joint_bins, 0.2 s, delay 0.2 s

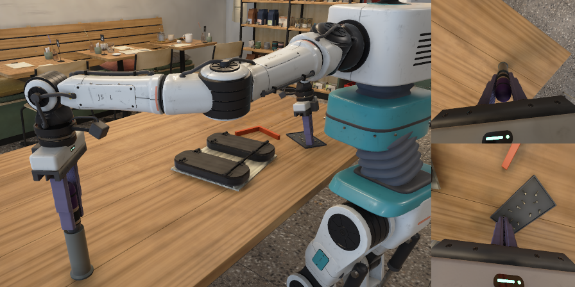R joints 68 29 -93 96 78 -88 -134, 375 -130 17, -21 -8 -97, 37 -93 0, 2. L joints 116 106 -111 54 82 -89 5, 171 789 143, 0 0 -100, -82 57 0, 32. Torso joints 378. Base. Camera -483 880 565, 76 -51 -40, -55 -83 0

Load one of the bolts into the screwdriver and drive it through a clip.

135 130 133 138 133 121 134 0 128 128 128 128 128 128 128 0 128 128 128 128
